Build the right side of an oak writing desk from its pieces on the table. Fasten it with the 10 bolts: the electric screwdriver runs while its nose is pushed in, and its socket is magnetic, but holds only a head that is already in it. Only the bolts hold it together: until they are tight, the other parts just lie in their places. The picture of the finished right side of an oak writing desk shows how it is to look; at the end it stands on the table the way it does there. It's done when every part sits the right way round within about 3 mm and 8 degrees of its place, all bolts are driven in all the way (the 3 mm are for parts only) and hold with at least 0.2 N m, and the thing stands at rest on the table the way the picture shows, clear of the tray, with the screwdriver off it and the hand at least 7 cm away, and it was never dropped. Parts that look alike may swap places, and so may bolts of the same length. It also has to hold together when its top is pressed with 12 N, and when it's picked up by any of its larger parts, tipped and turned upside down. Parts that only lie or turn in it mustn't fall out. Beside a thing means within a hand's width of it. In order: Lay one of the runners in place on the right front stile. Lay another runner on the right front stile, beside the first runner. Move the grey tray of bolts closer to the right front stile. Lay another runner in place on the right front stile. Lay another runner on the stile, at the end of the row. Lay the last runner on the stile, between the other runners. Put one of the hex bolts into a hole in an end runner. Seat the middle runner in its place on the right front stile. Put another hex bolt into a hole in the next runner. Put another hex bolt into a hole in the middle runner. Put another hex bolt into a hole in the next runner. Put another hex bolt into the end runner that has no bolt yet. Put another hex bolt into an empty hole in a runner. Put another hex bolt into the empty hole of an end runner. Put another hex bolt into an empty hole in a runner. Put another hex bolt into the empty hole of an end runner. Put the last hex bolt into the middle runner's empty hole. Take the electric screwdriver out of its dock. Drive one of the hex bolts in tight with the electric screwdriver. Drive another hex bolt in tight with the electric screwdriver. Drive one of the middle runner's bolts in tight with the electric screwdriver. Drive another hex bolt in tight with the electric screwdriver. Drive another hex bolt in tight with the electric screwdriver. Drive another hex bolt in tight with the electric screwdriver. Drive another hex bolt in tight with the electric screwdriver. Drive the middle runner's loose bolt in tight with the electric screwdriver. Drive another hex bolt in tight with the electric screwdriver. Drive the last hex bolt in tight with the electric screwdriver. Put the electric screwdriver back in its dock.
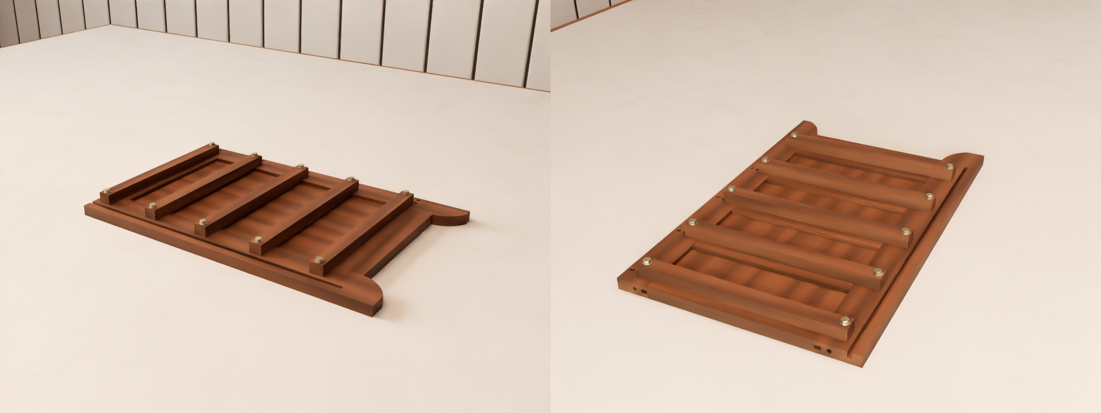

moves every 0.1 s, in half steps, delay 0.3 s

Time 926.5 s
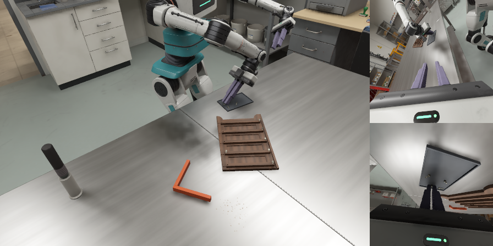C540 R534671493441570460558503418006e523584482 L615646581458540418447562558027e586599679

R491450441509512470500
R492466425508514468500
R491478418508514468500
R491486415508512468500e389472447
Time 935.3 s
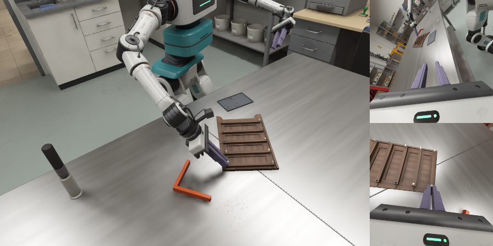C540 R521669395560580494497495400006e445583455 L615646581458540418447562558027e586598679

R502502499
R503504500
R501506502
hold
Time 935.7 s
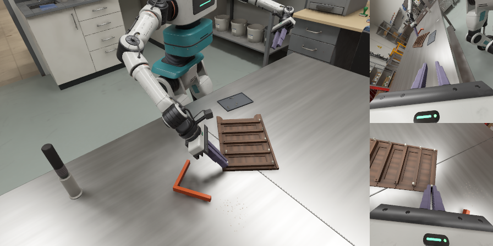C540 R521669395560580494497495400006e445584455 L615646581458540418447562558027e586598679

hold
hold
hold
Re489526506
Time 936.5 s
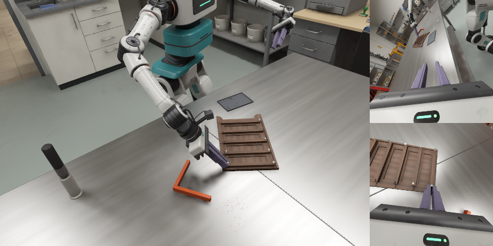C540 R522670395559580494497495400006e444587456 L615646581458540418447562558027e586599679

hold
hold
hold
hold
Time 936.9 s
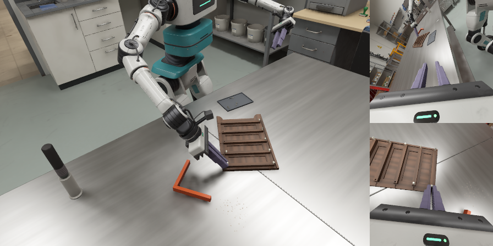C540 R521670395559580494497495400006e444587456 L615646581458540418447562558027e586599679

hold
hold
hold
hold
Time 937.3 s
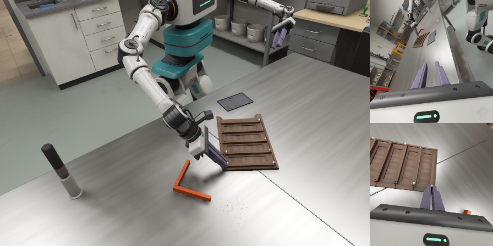C540 R521670395560580494497495400006e444587456 L615646581458540418447562558027e586599679

hold
hold
hold
hold
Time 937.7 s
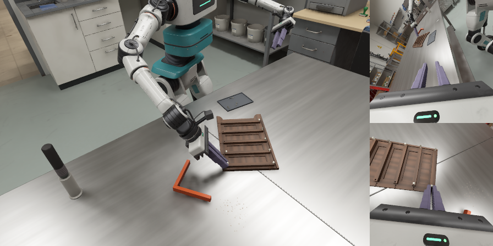C540 R521670395560580494497495400006e444587456 L615646581458540418447562558027e586599679

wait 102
R500500500500500500515
R500500500500500500508
hold
hold
hold
hold
R500498500
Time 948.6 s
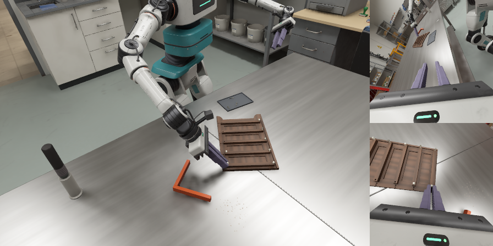C540 R521670395560580494497495400006e444587456 L615646581458540418447562558027e586599679

R500480500502504503500
R500458500507506505500
R505444509510512510500
R507438522518520516500
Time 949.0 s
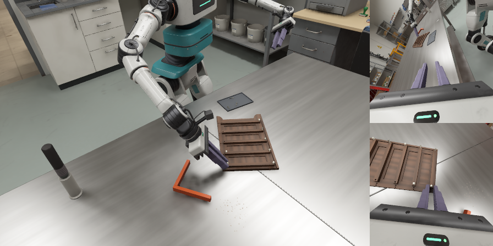C540 R521670395559580494497495400014e444587456 L615646581458540418447562558027e586599679

R508446539519524521500
R507458553516524520500
R508470565516526520500
R510480571516526520500
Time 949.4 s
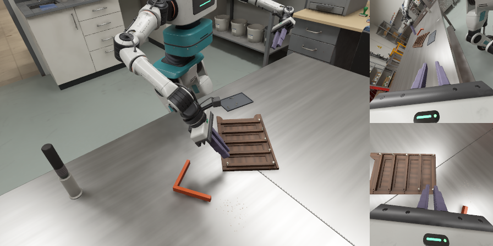C540 R523656400549587496483505402014e442580456 L615646581458540418447562558027e586599679

R512488580513528520500
R515494587510530520500
R516498592506530518500
R518500593505530516500
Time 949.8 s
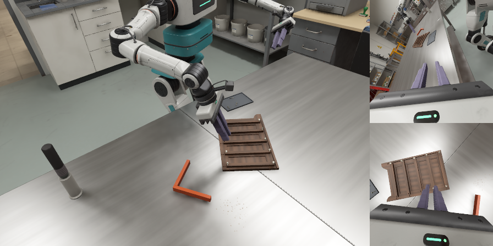C540 R526651416534594497462511408014e440577456 L615646581458540419447562558027e586599679

R517500596500532513500
R518500598493532511500
R516500597489530506500e532494492
R517502596487530503500
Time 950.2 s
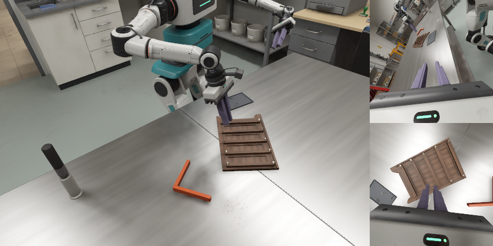C540 R530650436521597492440507420014e443576455 L615646581458540419447562558027e586599679

R515504593484530500500
R514506588482530496500
R513508581479528493500e579508494
R514514576478526492500
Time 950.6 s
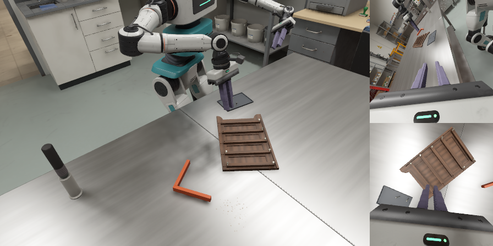C540 R533651458515596477424497435014e452576454 L615646581458540419447562558027e586598679

R512522570477526490500
R508532562479524489500
R510538551479522486500
R508542539482520486500e584548528
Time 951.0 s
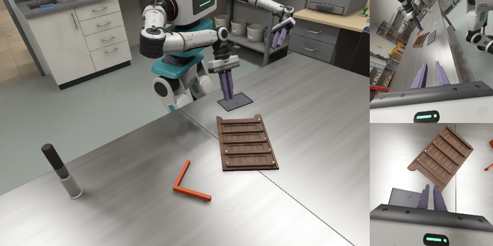C540 R536653473515591460413492451014e466578453 L615646581458540418447562558027e586599679

R504542525483518488500e568534528
R501540512486514488500e554524526
R498538507491510492500
R497532502493506495500
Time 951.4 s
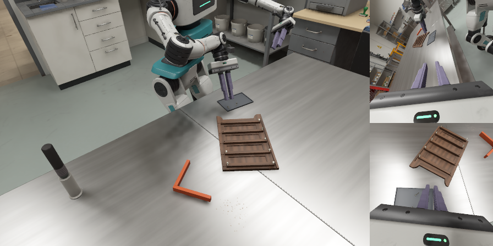C540 R538662484515581444406495466014e487589458 L615646581458540419447562558027e586599679

R498524501
R499518498
R500510500
hold
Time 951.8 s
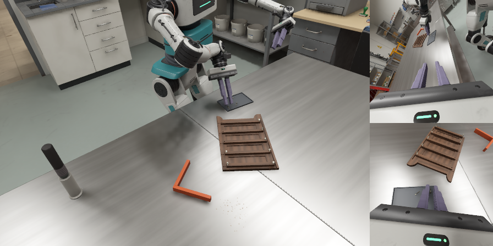C540 R538669485516576437404498473014e495594462 L615646581458540418447562558027e586599679

hold
hold
hold
hold
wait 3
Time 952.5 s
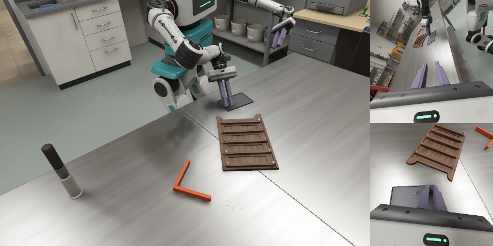C540 R537671485516576437404498473014e495596463 L615646581458540418447562558027e586599679

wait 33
R500500500500500500496
R503500500
R504500502
R505500503500500500506
R504502502
R503506500e505496503
R500508500
R499506498
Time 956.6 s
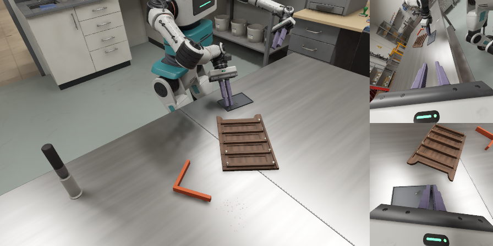C540 R538671485516576437404498473010e496596463 L615646581458540418447562558027e586599679

hold
R500502500
R500500500500500500490
R500500500
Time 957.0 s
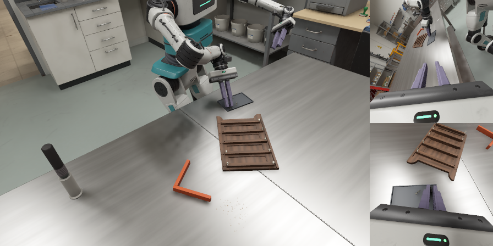C540 R538673485516576437404498473010e496596463 L615646581458540418447562558027e586599679

hold
hold
hold
hold
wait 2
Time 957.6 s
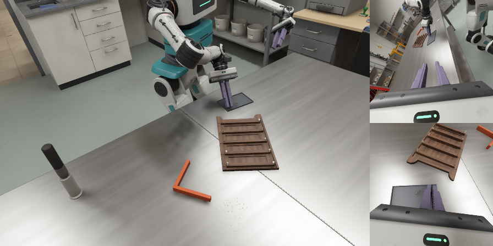C540 R538673485516576437404498473006e496596463 L615646581458540418447562558027e586599679

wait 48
R500490500503502500500
R500470500506504498500
R500460497513510497500
R499460493523516497500
R497464487529518495500
R494466479531520494500
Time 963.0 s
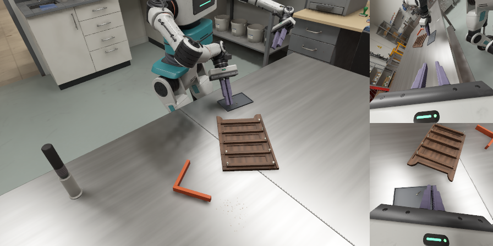C540 R538667485514579441403501477006e493593461 L615646581458540418447562558027e586599679

R492472473531520494500
R491478469529520495500
R490484465529520495500
R491486463531520494500
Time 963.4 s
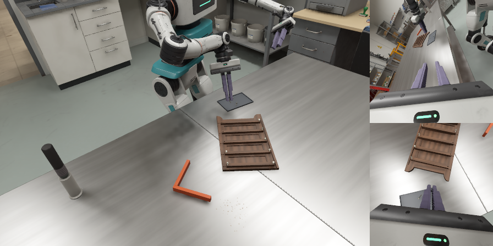C540 R537659480511590459401508493006e478586455 L615646581458540418447562558027e586599679

R491488463531520494500
R491492463531518494500
R489494463529518495500
R486496463529520495500
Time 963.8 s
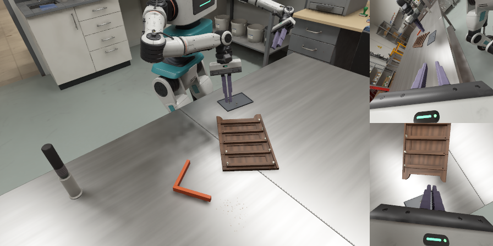C540 R535656472510597479401512511006e462582453 L615646581458540418447562558027e586599679

R486498463529520492500
R486500460531520494500
R486500460529520495500
R489500460529520495500
